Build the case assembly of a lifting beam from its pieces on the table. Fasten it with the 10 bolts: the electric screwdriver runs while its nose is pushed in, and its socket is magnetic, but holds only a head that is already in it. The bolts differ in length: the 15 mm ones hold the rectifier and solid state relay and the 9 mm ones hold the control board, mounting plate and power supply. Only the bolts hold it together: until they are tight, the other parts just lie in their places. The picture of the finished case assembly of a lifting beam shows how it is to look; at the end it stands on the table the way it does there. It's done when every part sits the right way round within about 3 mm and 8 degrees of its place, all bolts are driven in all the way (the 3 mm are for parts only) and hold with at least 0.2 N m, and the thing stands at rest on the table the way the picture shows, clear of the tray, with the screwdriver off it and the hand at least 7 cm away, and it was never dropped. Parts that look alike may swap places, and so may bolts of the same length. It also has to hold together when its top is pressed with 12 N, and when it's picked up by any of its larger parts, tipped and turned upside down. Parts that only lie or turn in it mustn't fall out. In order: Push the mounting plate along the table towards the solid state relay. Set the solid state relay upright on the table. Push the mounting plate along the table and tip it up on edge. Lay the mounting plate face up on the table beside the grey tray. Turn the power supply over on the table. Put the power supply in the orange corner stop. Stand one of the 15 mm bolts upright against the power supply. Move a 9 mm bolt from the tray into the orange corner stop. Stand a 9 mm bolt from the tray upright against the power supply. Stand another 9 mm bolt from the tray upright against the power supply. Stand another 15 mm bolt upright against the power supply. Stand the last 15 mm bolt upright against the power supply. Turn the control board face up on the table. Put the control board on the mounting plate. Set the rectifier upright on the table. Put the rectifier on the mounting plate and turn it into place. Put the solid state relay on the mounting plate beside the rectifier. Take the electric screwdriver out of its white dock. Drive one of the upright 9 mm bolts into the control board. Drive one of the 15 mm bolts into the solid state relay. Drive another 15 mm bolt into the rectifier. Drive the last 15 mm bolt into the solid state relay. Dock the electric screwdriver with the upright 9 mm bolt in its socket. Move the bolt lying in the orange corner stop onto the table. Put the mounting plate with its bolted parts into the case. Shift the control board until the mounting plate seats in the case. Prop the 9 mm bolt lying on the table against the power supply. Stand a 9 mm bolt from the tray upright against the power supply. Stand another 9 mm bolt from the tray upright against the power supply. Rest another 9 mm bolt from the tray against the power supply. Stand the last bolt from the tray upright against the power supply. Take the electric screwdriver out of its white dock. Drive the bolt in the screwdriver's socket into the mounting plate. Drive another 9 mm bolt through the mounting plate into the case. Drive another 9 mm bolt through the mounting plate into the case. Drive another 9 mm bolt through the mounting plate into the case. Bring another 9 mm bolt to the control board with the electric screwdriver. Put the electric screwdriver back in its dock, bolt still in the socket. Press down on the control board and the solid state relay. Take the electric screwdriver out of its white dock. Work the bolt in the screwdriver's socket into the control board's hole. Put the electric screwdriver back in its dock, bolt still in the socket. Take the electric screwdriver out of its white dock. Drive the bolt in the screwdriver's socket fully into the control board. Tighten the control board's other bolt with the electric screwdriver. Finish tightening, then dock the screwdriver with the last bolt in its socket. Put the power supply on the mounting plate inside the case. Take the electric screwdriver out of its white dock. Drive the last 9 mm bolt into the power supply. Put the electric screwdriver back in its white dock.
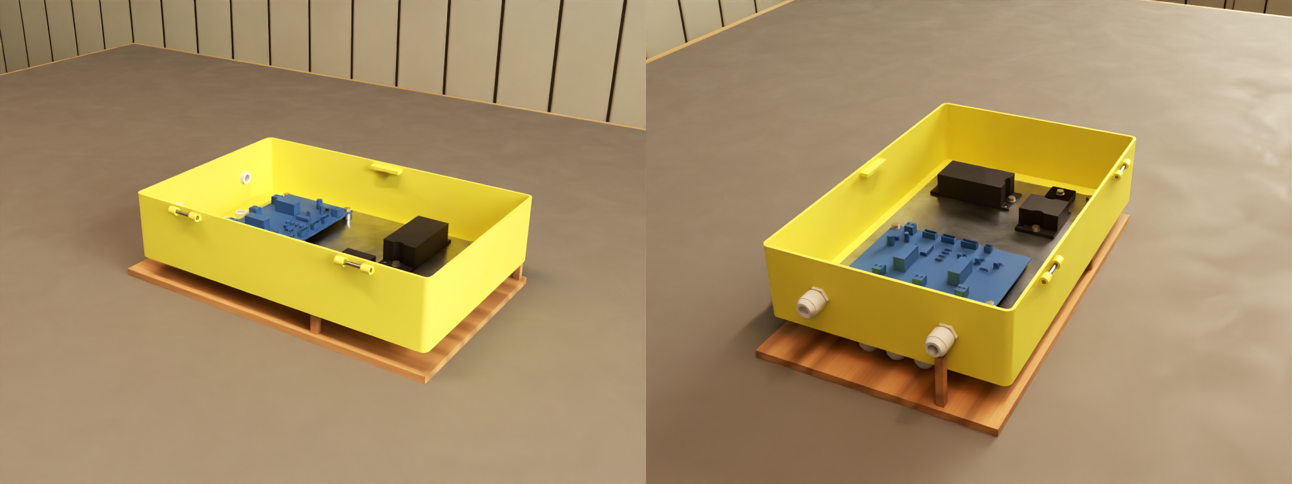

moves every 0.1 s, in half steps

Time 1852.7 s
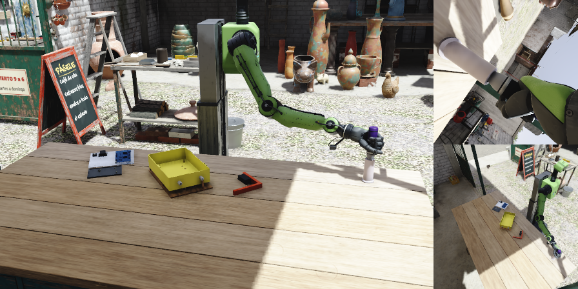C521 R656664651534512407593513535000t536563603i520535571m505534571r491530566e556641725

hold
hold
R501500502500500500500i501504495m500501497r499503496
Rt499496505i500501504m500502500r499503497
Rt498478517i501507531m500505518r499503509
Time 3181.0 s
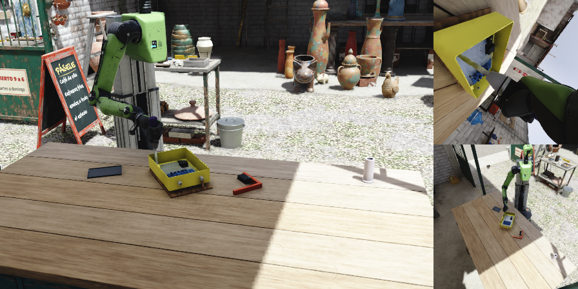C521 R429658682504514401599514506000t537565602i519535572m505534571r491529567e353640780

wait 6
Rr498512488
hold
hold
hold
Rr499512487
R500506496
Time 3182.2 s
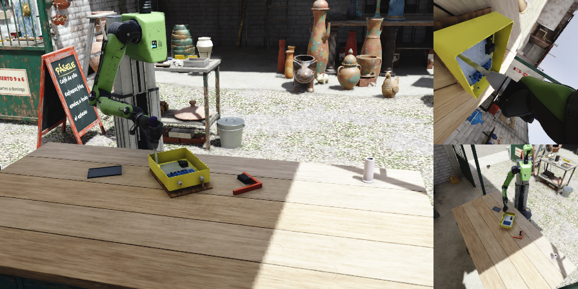C521 R429658682504514401599514506000t537565602i520535572m505534571r491530567e353640780

hold
hold
hold
hold
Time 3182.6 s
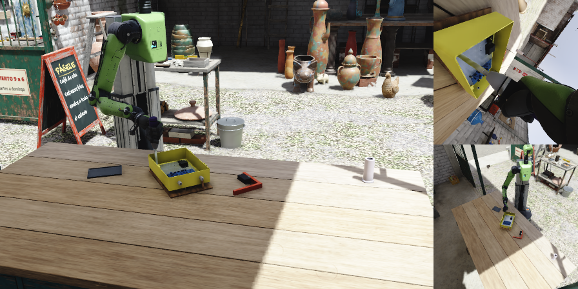C521 R429658682504514401599514506000t537565602i520535572m505534571r491530567e353640780

hold
Rr499512487
R501506497
hold
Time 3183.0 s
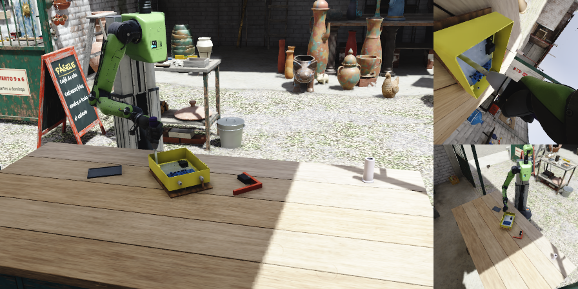C521 R429658682504514401599514506000t537565602i520535572m505534571r491530567e353640780

hold
R500506496
hold
hold
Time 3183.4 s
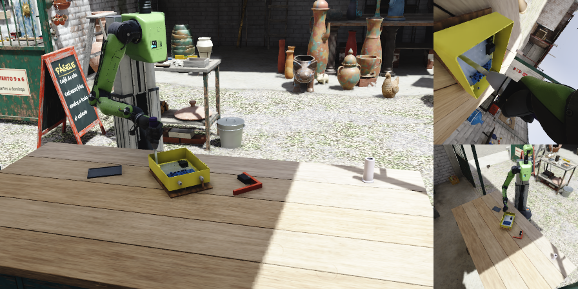C521 R429658682504514401599514506000t537565602i520535572m505534571r491530567e353640780

hold
hold
R501506497
hold
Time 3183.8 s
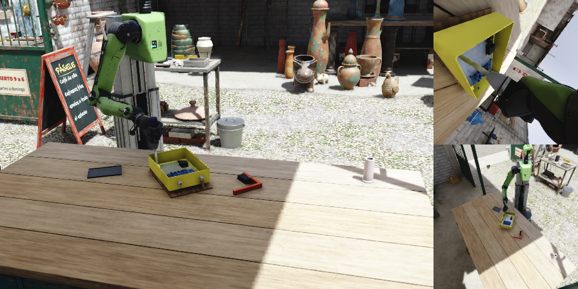C521 R429658682504514401599514506000t537565602i520535572m505534571r491530567e353640780

Rt497506497
hold
hold
hold
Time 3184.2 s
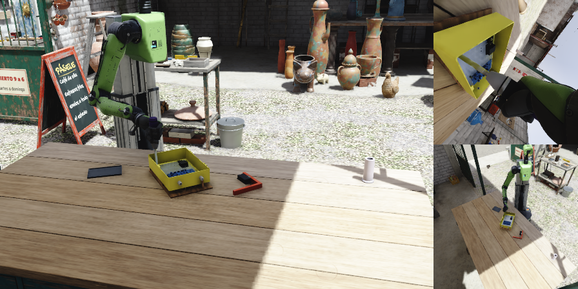C521 R429658682504514401599514506000t537565602i520535572m505534571r491530567e353640780

R500508496
hold
hold
hold
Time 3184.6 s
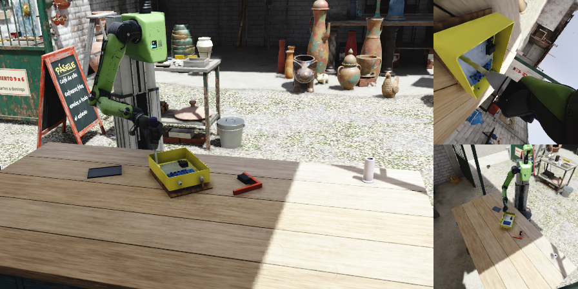C521 R429659682504514401599514506000t537565602i520535572m505534571r491530567e353640780

Rr500512487
Rm501508485
hold
hold
R501502497
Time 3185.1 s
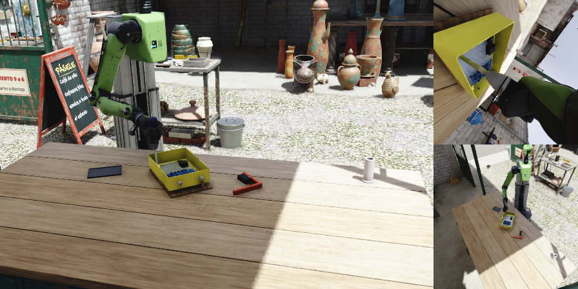C521 R429659682504514401599514506000t537565602i520535572m506534571r492530567e353640780

R502500499501500502500r499511487
R501498502
R501498502
hold
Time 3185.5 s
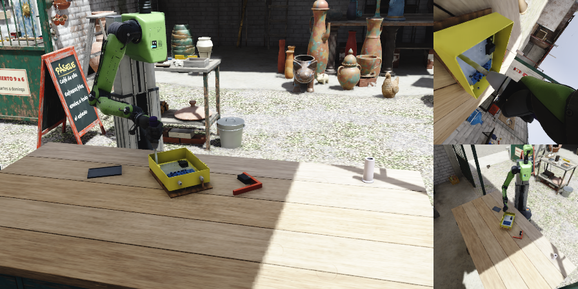C521 R429658682504514401599515506000t537565602i520535572m506534571r492530567e353640780

hold
hold
R499500503i502510483r498511487
hold
Rt498507496
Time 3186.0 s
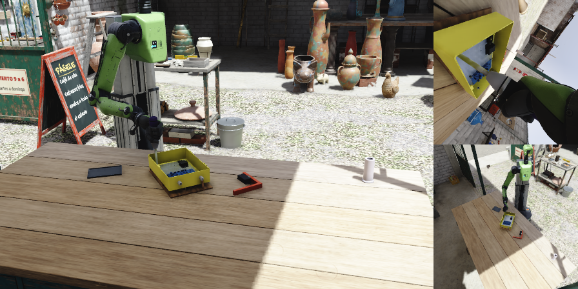C521 R430658682504514401599515506000t536565602i519535572m506534571r491530567e353640780

Rm500508485
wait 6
Rr499512487
Rt497506496
R499498503
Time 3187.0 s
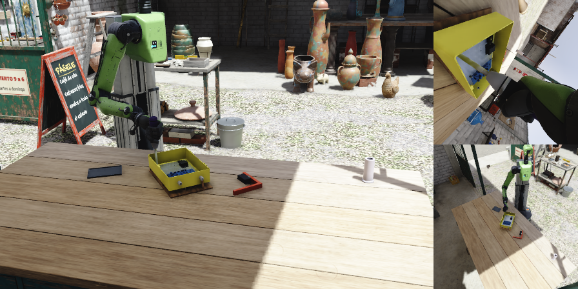C521 R429658682504514401599515506000t537565602i519535572m506534571r491530567e353640780

R499494503
R499492503
R500486504t497506496
R501480506
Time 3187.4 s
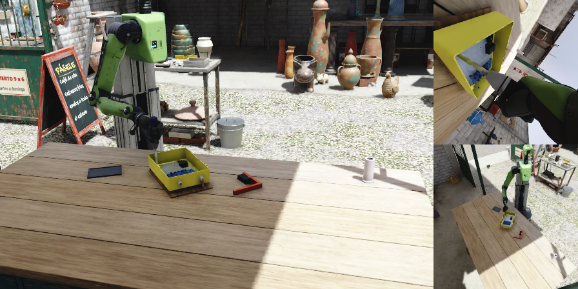C521 R430658682504514401599515506000t537566601i519535572m506534571r491530567e353639779

R499476507
R497488508
hold
Rt497506497m500508484
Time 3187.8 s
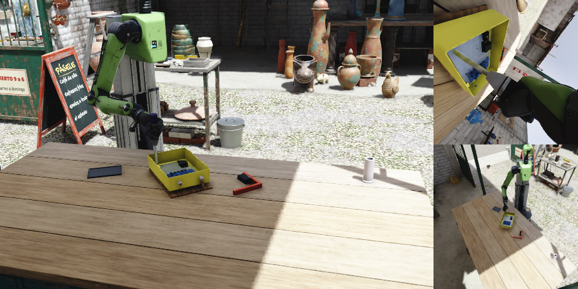C521 R430654682504513401599515506000t536566601i519535572m506534571r491530567e352639779

hold
R498500505i503510482
hold
Rt497506497
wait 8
Rt498506496
hold
hold
Ri502510482
hold
hold
hold
hold
hold
hold
Rm500509485
hold
hold
hold
Rt497505497
hold
hold
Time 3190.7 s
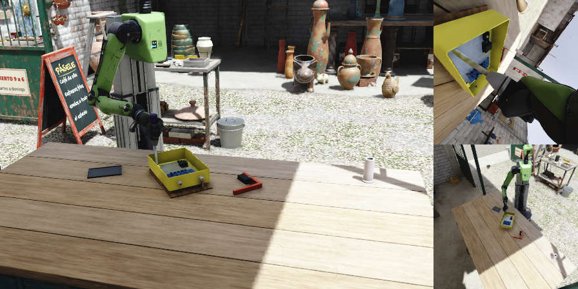C521 R430655682504513401599515506000t537565602i519535572m505534571r491530567e352639779

hold
hold
hold
hold
hold
hold
hold
hold
hold
hold
hold
hold
hold
hold
hold
Rt497506497
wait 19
R498490505
R498480505
R498464505502500499500
R497452504502502499500
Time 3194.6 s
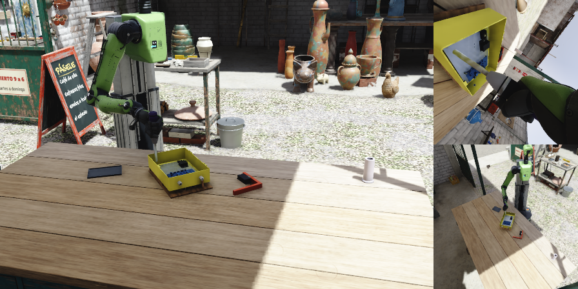C521 R430651682504513401599515506000t537565602i519535572m505534571r491530567e351638778

R494434496503504501500
R488422488503508501500
R477424465502514504500
R465440439503520505500i503510483
